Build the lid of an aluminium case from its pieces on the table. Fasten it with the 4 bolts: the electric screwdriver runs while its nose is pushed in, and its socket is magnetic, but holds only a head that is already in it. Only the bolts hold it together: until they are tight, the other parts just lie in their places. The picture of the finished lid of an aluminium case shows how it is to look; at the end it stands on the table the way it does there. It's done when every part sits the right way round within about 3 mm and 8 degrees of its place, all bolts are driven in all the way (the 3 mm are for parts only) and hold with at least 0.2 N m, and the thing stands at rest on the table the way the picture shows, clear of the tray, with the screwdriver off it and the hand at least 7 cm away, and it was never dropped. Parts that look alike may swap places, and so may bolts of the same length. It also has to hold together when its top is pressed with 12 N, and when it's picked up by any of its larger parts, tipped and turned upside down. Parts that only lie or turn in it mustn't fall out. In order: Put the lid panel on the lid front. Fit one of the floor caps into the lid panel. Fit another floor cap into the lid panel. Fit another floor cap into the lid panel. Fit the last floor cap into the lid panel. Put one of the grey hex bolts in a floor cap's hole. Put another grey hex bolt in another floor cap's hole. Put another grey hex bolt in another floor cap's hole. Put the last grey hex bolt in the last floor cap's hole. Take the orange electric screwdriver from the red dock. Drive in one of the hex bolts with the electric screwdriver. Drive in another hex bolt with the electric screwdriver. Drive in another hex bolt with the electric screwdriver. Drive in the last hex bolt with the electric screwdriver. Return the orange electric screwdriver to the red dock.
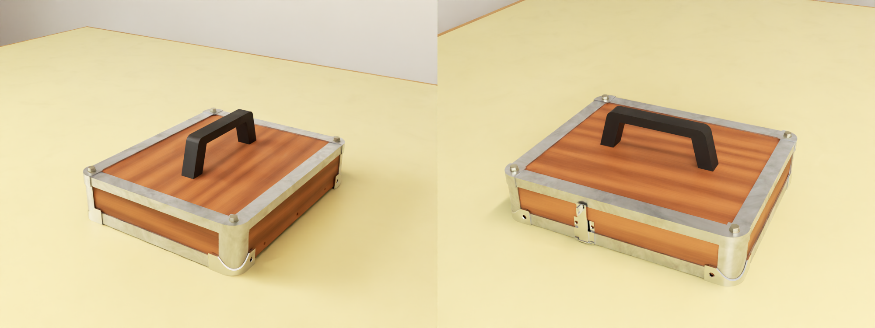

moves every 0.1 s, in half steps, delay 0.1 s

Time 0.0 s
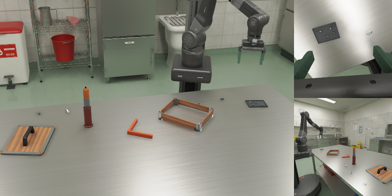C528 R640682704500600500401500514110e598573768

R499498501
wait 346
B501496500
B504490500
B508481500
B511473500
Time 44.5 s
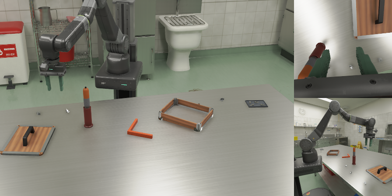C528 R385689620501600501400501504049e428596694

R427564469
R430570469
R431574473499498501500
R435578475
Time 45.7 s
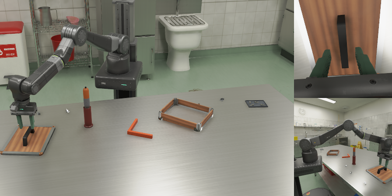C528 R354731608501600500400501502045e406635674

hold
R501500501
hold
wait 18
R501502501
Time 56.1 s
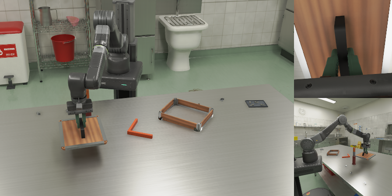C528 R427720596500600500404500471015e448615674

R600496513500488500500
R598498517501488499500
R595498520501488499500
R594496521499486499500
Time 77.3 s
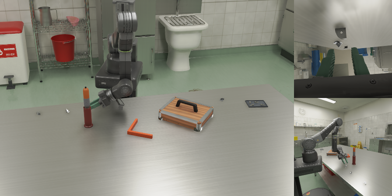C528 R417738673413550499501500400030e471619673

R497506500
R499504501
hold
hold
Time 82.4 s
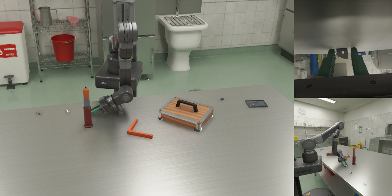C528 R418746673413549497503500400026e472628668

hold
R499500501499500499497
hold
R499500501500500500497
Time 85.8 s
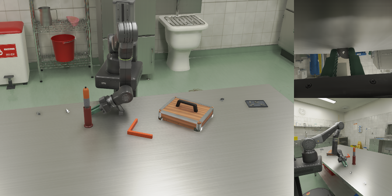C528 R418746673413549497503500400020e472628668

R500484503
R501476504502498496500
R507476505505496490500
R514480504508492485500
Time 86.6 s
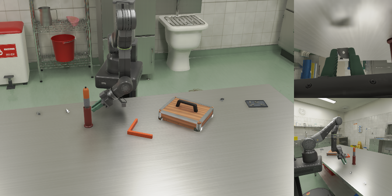C528 R424741673425566496513509401020e470612677

R533500500514486471500
R531500502514486471500
R531500502514486471500
R530500503516488470500
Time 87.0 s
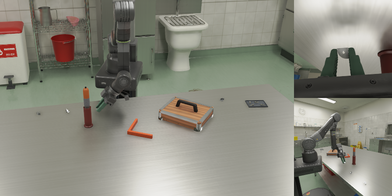C528 R431741673441581496526515405020e467604683

R530500503517488471500
R531500502516486473500
R533498500514486471500
R531498502514486471500
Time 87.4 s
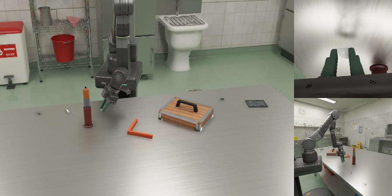C528 R438741673460592502539519410020e467599688

R530498500514486471500
R531500502516486473500
R531500502516486473500
R531500502517486471500
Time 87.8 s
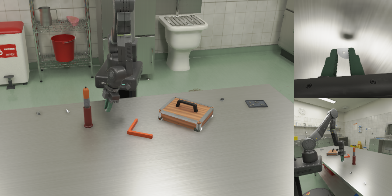C528 R445741673479597508552518416020e467596691

R531500502516486470500
R534500502516488470500
R534500502516488470500
R533500500516486470500
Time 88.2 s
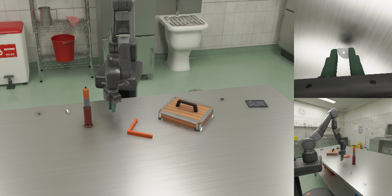C528 R451742672497599517562515423020e465596690

R533500500514486471500
R533500500514486471500
R531500502514486471500
R530498500514486471500
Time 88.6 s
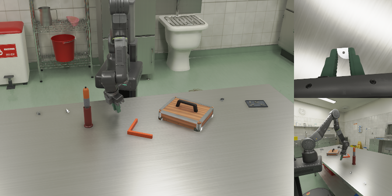C528 R459742672518594529573507432020e461600686

R527502500514488474500
R520508501513490478500
R513514499508494485500
R508518500503496492500
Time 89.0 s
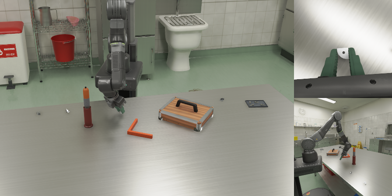C528 R463743671529588538578501438020e459604682

R503518503
R500514503501500499500
R499510501
hold
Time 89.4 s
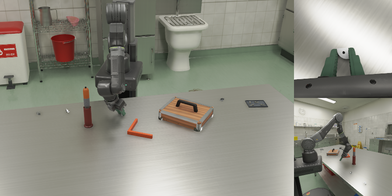C528 R464747671531586540579500439020e459609678

R501502501
hold
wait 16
R501502501499500501509
hold
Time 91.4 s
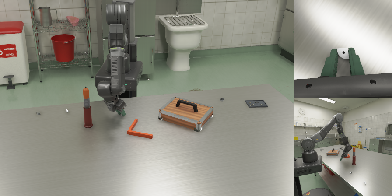C528 R464747671531586540579500439020e459609678

hold
hold
hold
R500498503
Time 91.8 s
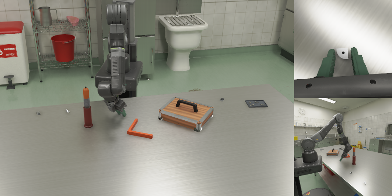C528 R464747671531587540579500439029e459609678

hold
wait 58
R500496503
R500490503
R501480501500502500500
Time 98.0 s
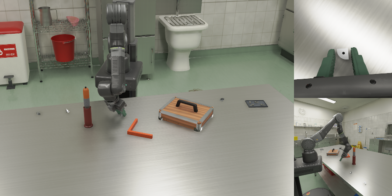C528 R464747672531587540579500439029e459609678

R501470501500504500505
R500462503500510500500
R500460503499516499500
R501466504499524499500
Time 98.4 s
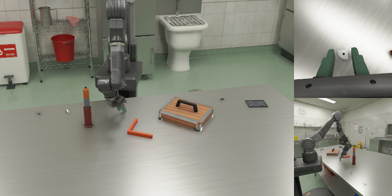C528 R465739672534587537575500433034e458602684

R500474503500530500500
R501482501500532500500
R503488500499534501504
R501494501499534501500
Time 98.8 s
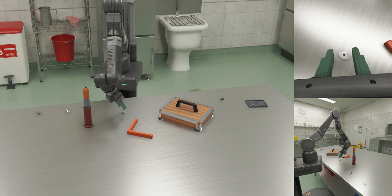C528 R465736672540587529560499420038e455598687

R500498503500534500500
R497502500500534500500
R497504500500534500500
R497510500500534500500
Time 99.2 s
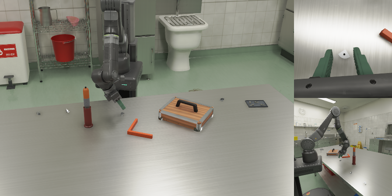C528 R465736672546587518537500407038e452596689

R496516501501534499500
R494522502501528499500
R494524502500520500500
R499520501500512500500
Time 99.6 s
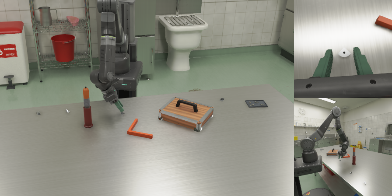C528 R464740672549587507514500401038e448598687

R501514501
R500506500
R500502500
hold
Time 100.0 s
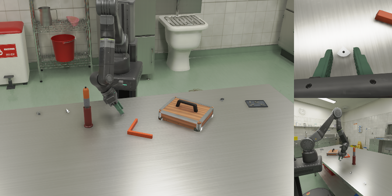C528 R464742671550587506512500401038e447600686

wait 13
R499500501
R499504501
R499510501
R499514501499502501500
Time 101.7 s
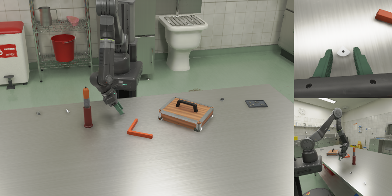C528 R464744671550587507512500401038e447601685

R499514501
R501512501
R500508500499500499500
R501504501
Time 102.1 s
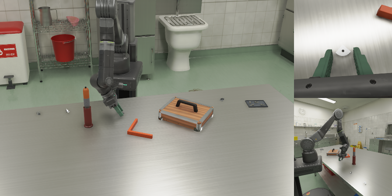C528 R464746671549587505511500401038e447603683

hold
R501500501
R500500500
hold
hold
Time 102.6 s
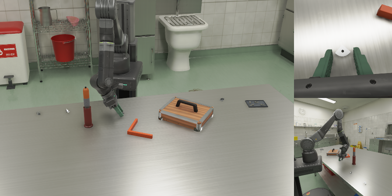C528 R464747671550587505511500401038e447604682

hold
hold
R500498503500500500497
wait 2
R500500500
R500500500500500500497
hold
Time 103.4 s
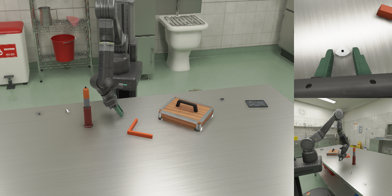C528 R464747671550587505511500401032e447604682

R500498503500500500497
hold
R501498501500500500497
hold
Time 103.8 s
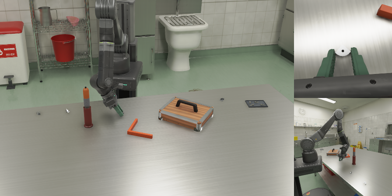C528 R464747671550587506511500401028e447604682

R500500500
hold
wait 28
R500496503
R500492503
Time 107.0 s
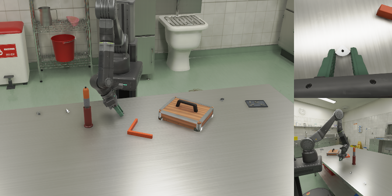C528 R464746671550587506511500401028e447604683

R503482503
R510470502
R517456501
R524444497500498500500
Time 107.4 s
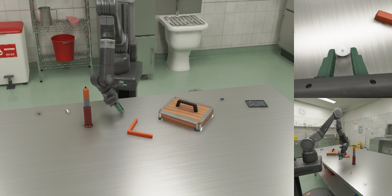C528 R465742671550587506511500401028e448601685

R537440494500496500500
R553440490500494500500
R569448490500494500500
R578460492500494500500
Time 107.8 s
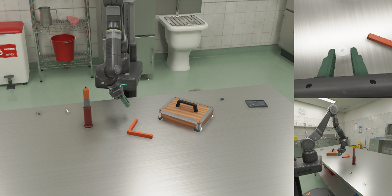C528 R476728669549587507515500401028e457590697

R586474491500494500500
R586486488500494500500
R587496487500494497500
R588504491500494497500
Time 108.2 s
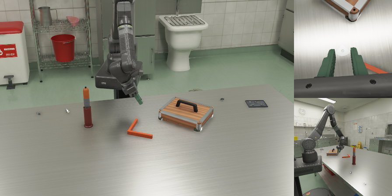C528 R495725666549587510520500402028e469589700

R585510494499494499500
R577516493500494500500
R563518492500494500500
R547520493
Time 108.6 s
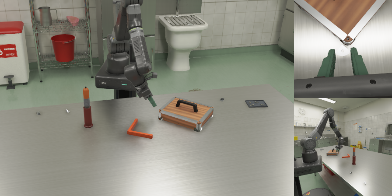C528 R511729664548587513524501403028e479593698

R529516496499498499500
R514512501
R504504502
hold
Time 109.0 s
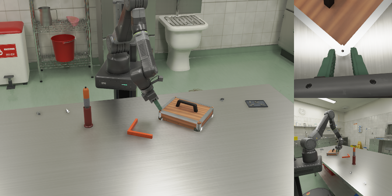C528 R516731663548587513525500403028e482596696

R499500501
hold
hold
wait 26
R499502501
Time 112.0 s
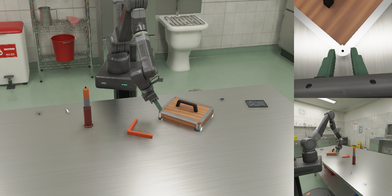C528 R516732663548587513525500403028e482596696

R499506501
R497510500
R499510501500502500500
R499510501
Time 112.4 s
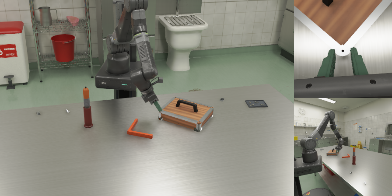C528 R516734663548587513525500403028e483597694

R500508503
R501504501
hold
R501500501
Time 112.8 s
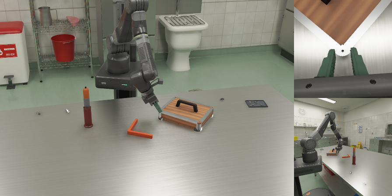C528 R516735663548587512524500403028e483598694

hold
hold
hold
hold
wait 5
